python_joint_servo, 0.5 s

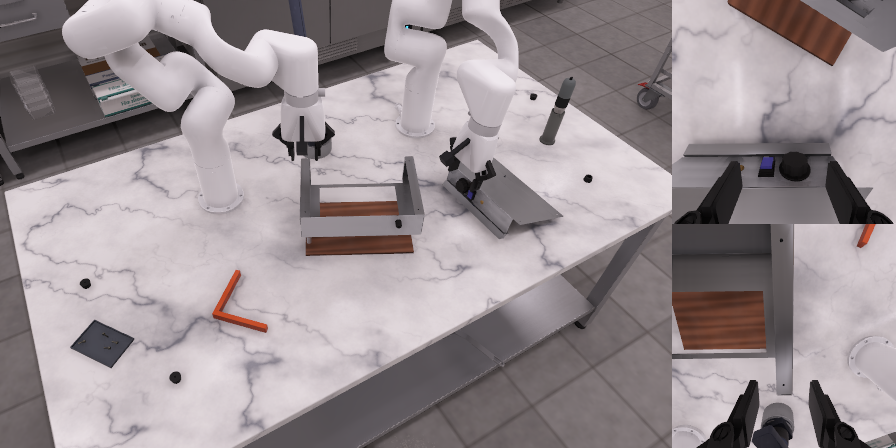R joints 49 -46 0 156 -1 70 78, 225 -142 220, 1 -1 -100, -47 -88 1, 50. L joints 53 -15 -43 152 -4 38 -74, 401 236 107, -1 -14 -99, -100 -2 1, 80. Camera 1110 -552 1049, -58 33 -75, 49 87 0
right.servo_j([0.864, -0.804, -0.006, 2.718, -0.009, 1.229, 1.359])
right.gripper.move(0.050)
left.servo_j([0.929, -0.269, -0.743, 2.655, -0.071, 0.659, -1.294])
left.gripper.move(0.080)

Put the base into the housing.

right.servo_j([0.864, -0.801, -0.007, 2.717, -0.009, 1.229, 1.358])
left.servo_j([0.941, -0.243, -0.757, 2.668, -0.049, 0.624, -1.316])
